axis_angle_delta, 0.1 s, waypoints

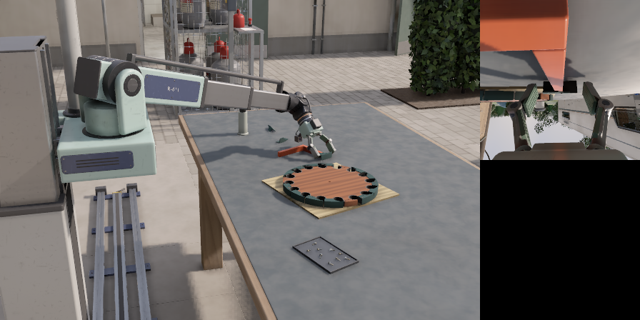R 804 374 21, 29 -66 -69, 91 41 -1, 72. Base. Camera 83 -1375 728, 21 91 -37, 97 -22 -1

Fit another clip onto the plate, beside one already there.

position: 0.0 0.0 2.1; rotation: 0.66 -0.36 -0.66 3.1
base: 0.0 -0.1 0.0
